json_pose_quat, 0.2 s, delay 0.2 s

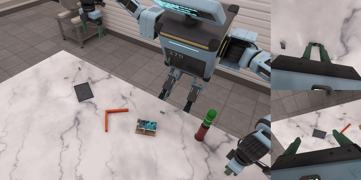R 391 -452 341, 0 0 -100, 0 100 0, 110. L 512 444 12, 0 0 -100, 96 -27 0, 27. Base. Camera 990 261 798, -58 -40 -71, -58 81 1
{"right": {"position": [0.391, -0.452, 0.341], "rotation": [0.000, 0.000, 1.000, 0.000], "gripper": 0.110}, "left": {"position": [0.512, 0.444, 0.012], "rotation": [0.001, 0.798, 0.603, 0.002], "gripper": 0.027}, "base": [0.000, 0.000, 0.000]}

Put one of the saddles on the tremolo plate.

{"left": {"position": [0.513, 0.444, 0.018], "gripper": 0.000}}
